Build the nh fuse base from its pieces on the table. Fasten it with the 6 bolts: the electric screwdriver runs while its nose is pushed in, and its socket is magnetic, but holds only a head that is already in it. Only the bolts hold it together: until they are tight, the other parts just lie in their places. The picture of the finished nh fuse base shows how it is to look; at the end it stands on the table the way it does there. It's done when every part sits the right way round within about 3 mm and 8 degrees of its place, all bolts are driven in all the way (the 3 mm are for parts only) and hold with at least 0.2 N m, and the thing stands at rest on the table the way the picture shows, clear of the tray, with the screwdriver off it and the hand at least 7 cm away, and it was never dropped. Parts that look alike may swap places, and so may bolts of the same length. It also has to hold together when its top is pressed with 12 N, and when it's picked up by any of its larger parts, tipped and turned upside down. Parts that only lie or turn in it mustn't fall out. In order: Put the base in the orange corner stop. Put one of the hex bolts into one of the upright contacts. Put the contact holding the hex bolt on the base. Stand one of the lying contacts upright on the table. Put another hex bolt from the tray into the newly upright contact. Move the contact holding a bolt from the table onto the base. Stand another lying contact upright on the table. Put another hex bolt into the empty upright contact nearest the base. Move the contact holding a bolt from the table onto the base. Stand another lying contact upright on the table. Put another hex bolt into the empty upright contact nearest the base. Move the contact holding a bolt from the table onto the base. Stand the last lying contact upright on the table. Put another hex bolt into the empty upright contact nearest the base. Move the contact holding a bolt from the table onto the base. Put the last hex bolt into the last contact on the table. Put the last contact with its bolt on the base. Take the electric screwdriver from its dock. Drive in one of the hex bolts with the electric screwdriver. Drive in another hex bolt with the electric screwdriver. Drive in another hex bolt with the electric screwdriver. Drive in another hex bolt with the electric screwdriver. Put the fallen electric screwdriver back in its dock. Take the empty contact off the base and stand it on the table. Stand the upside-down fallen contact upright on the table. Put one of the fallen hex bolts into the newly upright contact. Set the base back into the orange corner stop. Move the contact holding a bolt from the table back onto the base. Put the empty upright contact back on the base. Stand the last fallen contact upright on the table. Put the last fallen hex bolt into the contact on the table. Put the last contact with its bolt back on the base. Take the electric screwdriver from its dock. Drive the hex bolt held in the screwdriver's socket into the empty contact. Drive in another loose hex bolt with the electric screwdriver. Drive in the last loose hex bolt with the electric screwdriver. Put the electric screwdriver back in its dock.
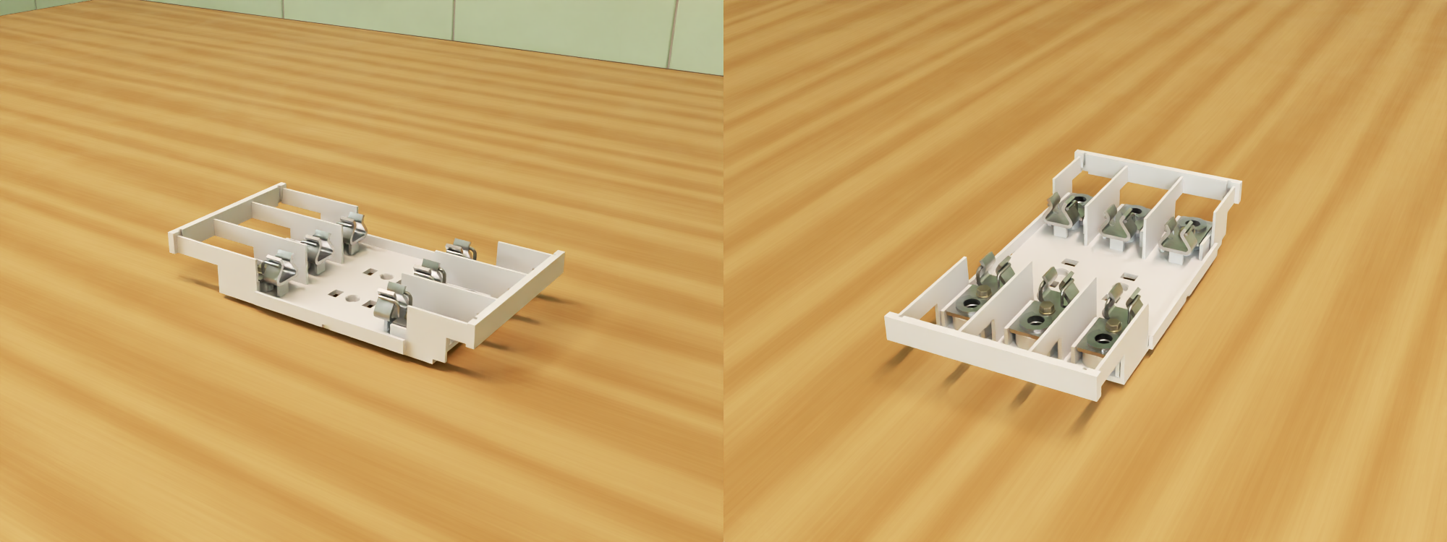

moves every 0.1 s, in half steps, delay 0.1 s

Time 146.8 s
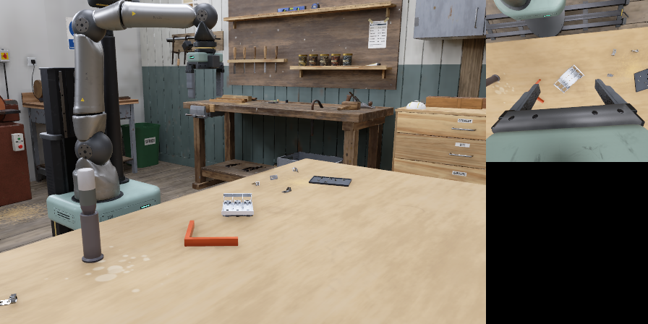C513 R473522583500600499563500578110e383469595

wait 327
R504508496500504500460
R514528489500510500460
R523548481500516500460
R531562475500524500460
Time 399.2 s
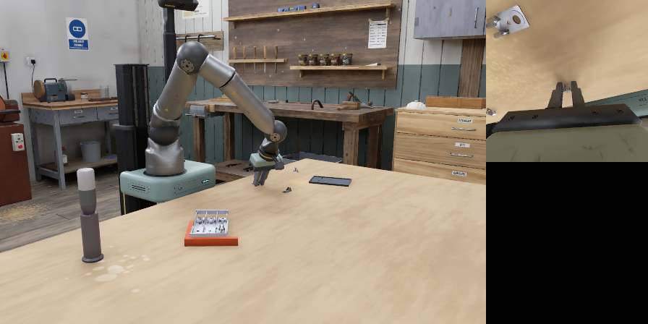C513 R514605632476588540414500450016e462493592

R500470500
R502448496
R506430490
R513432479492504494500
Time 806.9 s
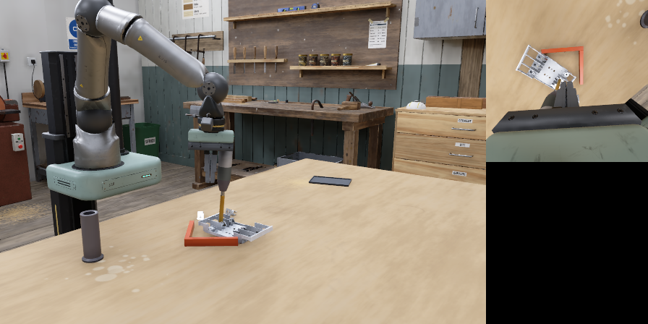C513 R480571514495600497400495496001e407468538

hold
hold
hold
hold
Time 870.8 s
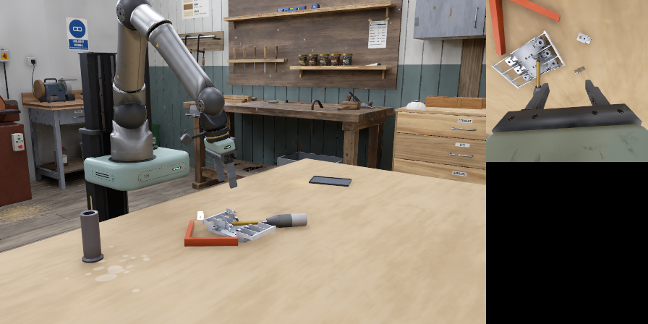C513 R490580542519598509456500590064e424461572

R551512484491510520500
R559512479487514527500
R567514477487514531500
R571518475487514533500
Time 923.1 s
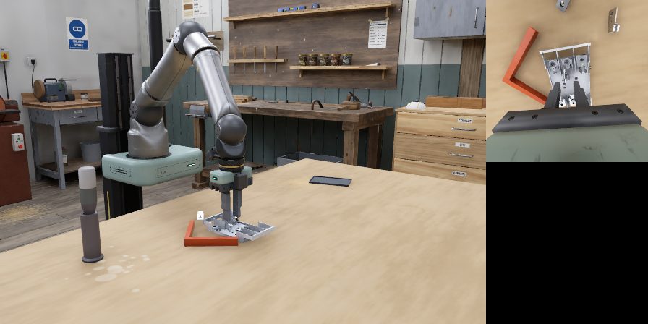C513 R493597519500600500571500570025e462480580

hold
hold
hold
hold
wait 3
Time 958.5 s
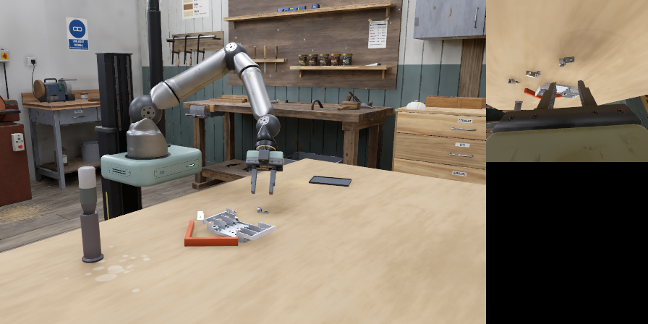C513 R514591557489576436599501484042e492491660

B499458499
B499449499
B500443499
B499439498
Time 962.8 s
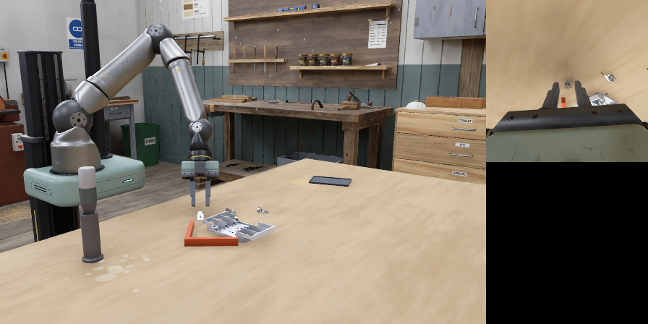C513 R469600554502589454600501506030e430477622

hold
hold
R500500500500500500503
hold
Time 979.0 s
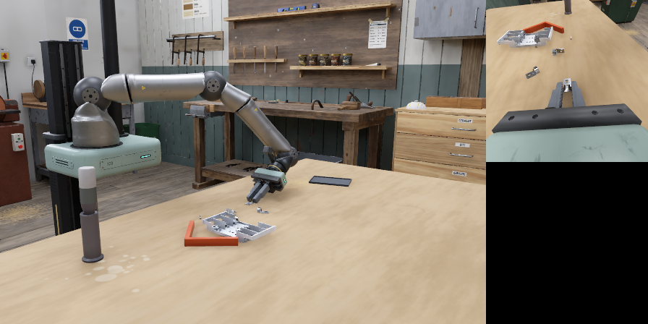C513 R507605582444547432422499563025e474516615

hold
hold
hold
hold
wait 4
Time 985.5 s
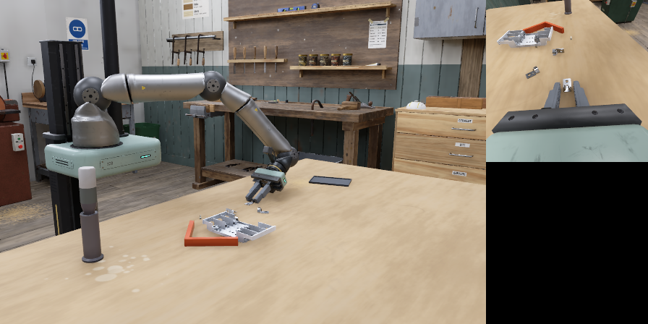C513 R507605582444547432422499563025e474516615

hold
hold
hold
hold
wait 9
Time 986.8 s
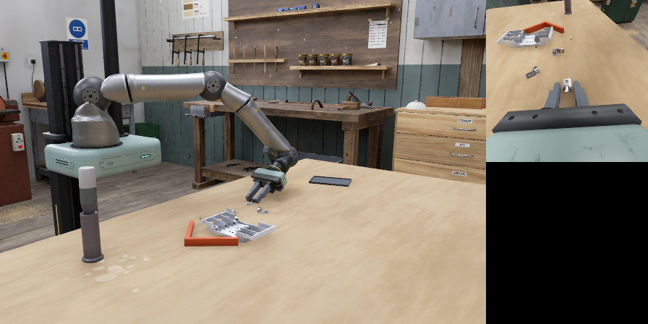C513 R507605582444547432422499563025e474516615

hold
hold
hold
hold
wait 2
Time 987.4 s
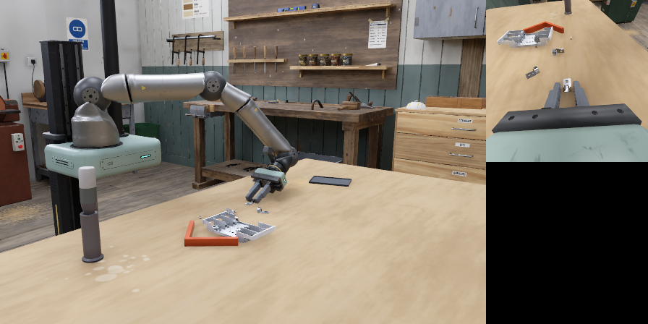C513 R507605582444547432422499563025e474516615

hold
hold
hold
hold
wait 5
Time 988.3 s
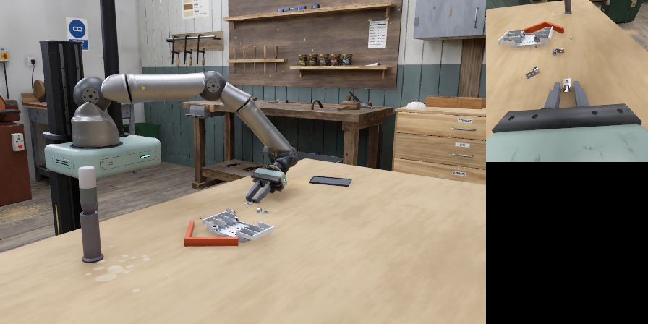C513 R507605582444547432422499563025e474516615

hold
hold
hold
hold
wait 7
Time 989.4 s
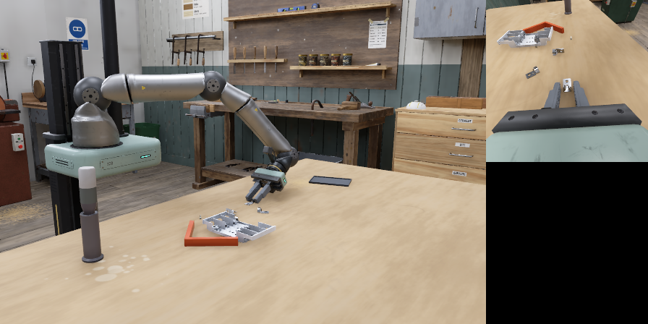C513 R507605582444547432422499563025e474516615

hold
hold
hold
hold
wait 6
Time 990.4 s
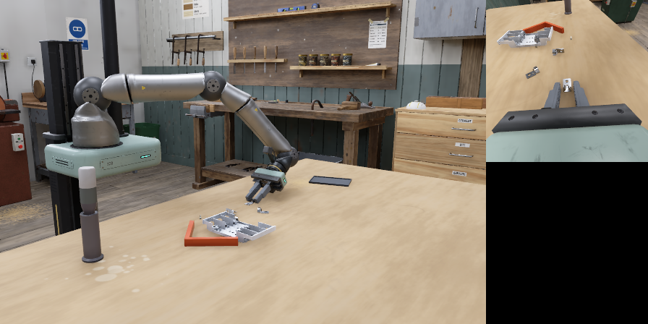C513 R507605582444547432422499563025e474516615

hold
hold
hold
hold
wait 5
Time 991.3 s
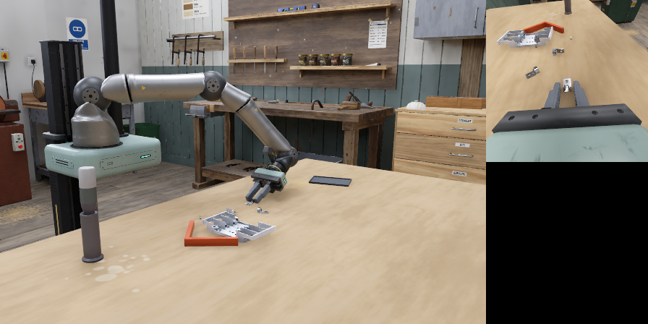C513 R507605582444547432422499563025e474516615

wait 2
R500486500
R500464498500500500497
R490448490500494500500
R477442479500486500497
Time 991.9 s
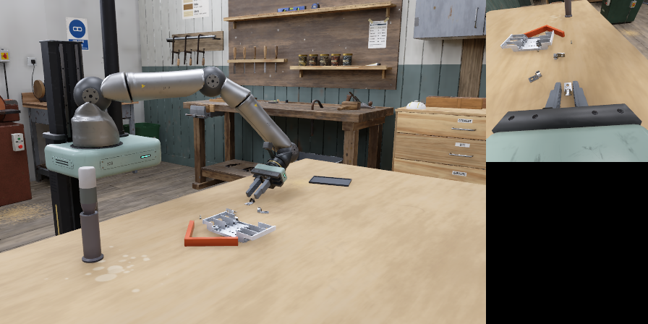C513 R507600582445547431422499562022e474512615

R464458468500476500500
R454486458500466500497
R448502454500458500500
R446504450500458500497
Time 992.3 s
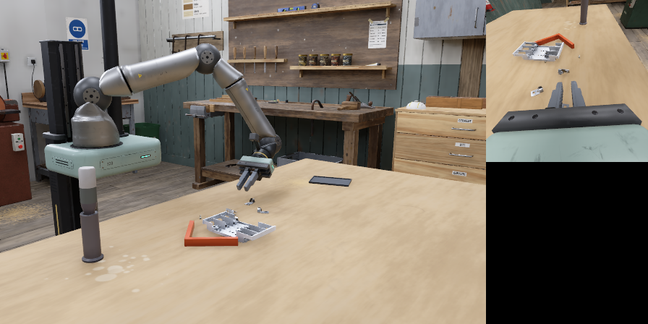C513 R497593573465548419408499540016e468490619

R446504448500458500500
R444502449500458500497e474462535
R444500451500458500500
R446502450500460500497
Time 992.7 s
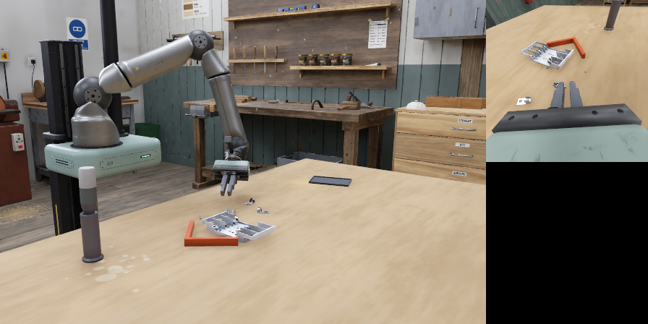C513 R485594562489547413401500512010e464482623

R448502452500460500500
R448500454498460500497
R452504464500466500500
R463510474500476500500
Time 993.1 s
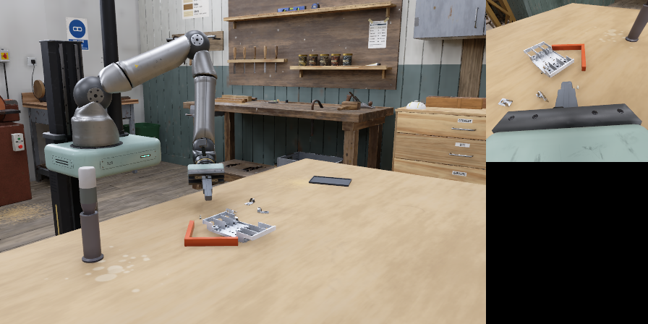C513 R474594552516547413402499482000e459482633

R477518483500484500500
R492522494
R498520500
R500512498
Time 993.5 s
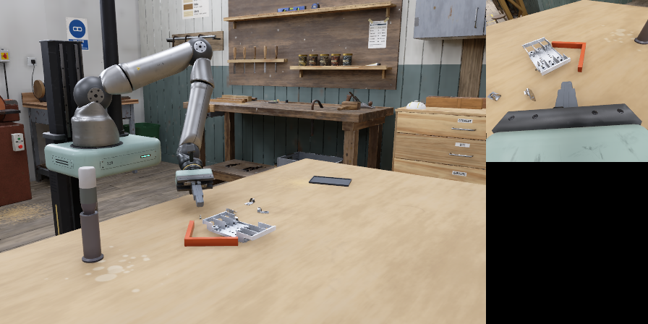C513 R469599549524548415404499472000e462489635

R502506498
R500504498
hold
hold
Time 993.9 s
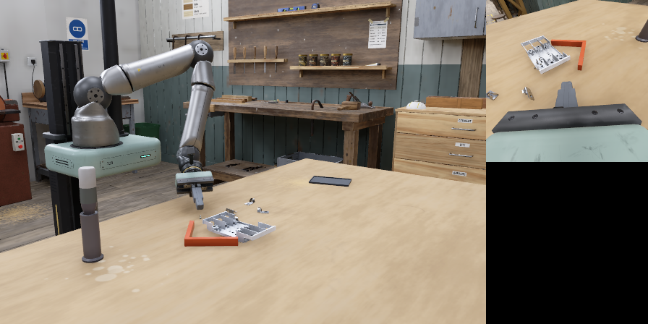C513 R469600548524548415404499472000e462490635

hold
hold
hold
hold
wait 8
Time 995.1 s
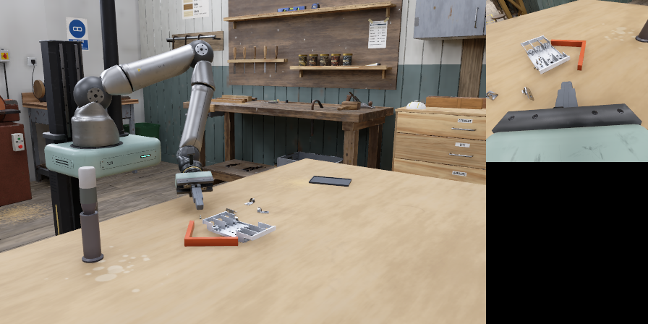C513 R469600548524548415404499472000e462490635

hold
hold
hold
hold
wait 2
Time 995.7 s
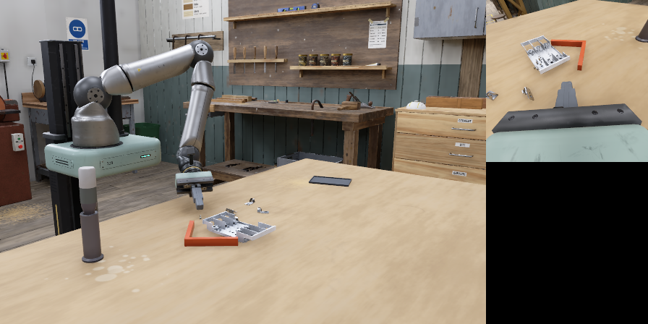C513 R469600548524548415404499472000e462490635

hold
hold
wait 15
R500500500500500500513
hold
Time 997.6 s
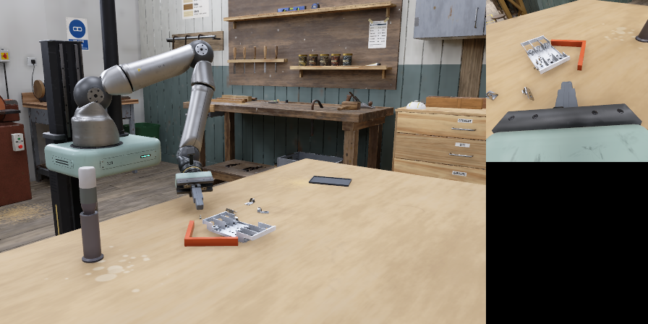C513 R469600548524548415404499472000e462490635

hold
hold
hold
hold
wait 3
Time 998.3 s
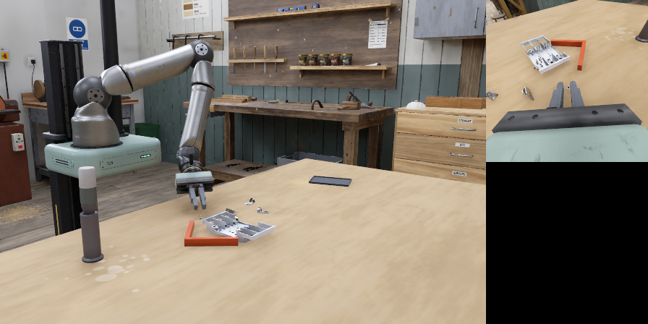C513 R469600548524548415404499472013e462490635

hold
hold
hold
hold
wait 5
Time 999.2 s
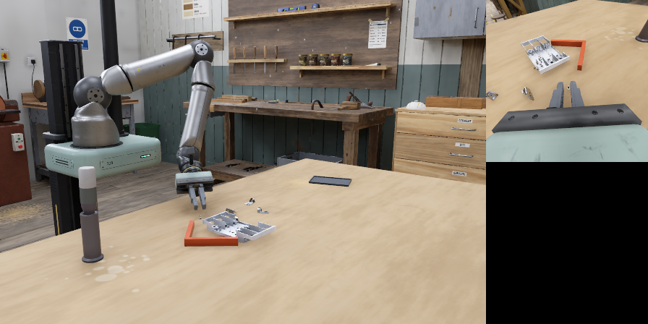C513 R469600548524548415404499472013e462490635

hold
hold
hold
hold
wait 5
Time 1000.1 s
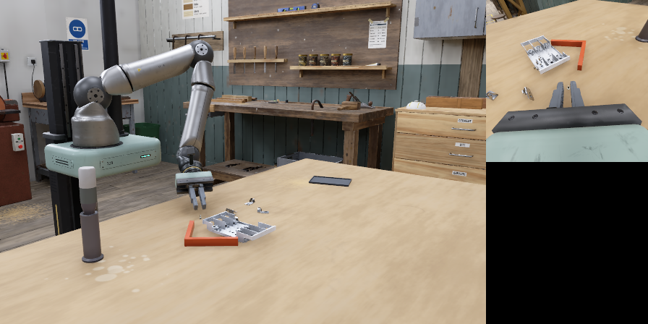C513 R469600548524548415404499472013e462490635

hold
hold
hold
hold
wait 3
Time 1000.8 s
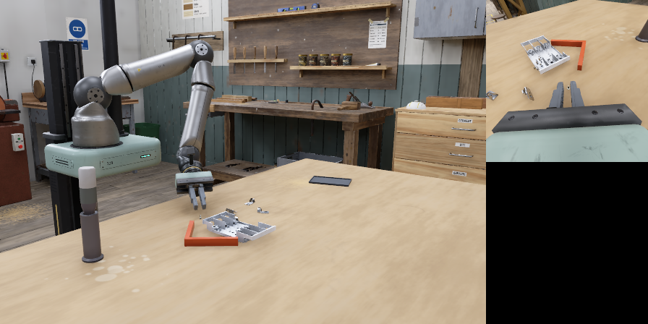C513 R469600548524548415404499472013e462490635

hold
hold
hold
hold
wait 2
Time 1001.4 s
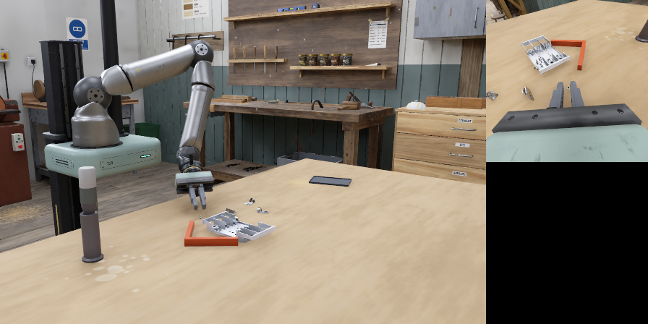C513 R469600548524548415404499472013e462490635

hold
hold
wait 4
R502502500
R512512497
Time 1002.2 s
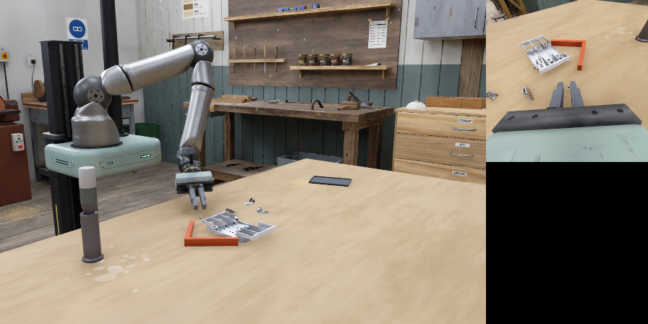C513 R469600548524548415404499472013e463490635

R516520495
R512514493
R508504494
R506500492
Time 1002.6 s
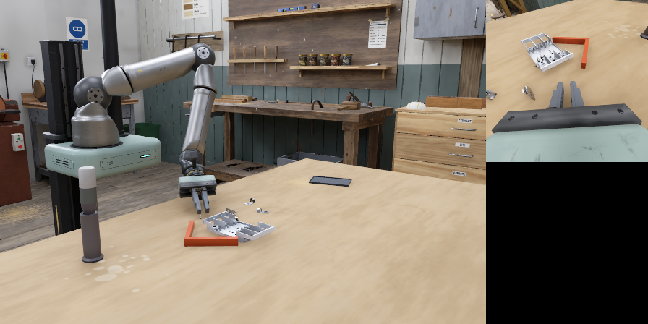C513 R472603547524547415404499472013e464493634

R504500492
R502500492
R500500494
R500500494
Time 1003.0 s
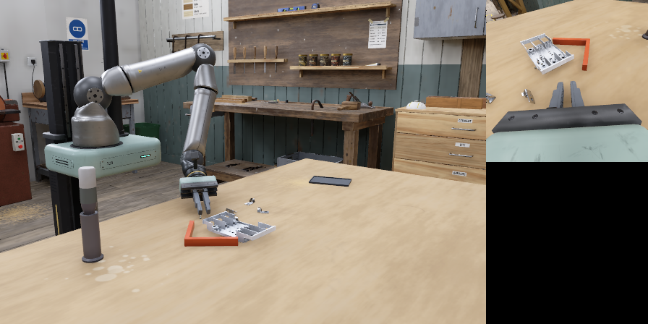C513 R472603546524547415404499472013e465493632

R502500494
R504500494
R502498496
R496492504
